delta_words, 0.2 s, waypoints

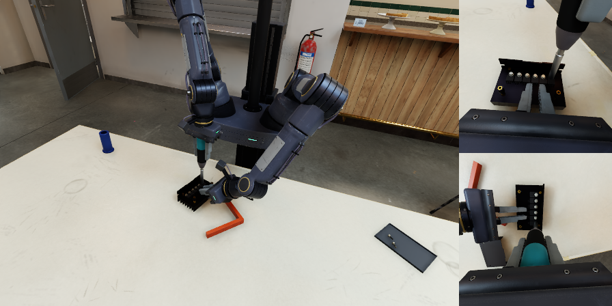R -63 506 708, -1 100 -2, -87 0 50, 33. L -50 625 656, -67 57 49, 59 0 81, 11. Base. Camera 1420, 3 57 82, 100 -6 0

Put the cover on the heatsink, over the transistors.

R left 1 up 6 tipaway 0 close 33 L right 1 down 4 tipright 1 close 1 B500500500
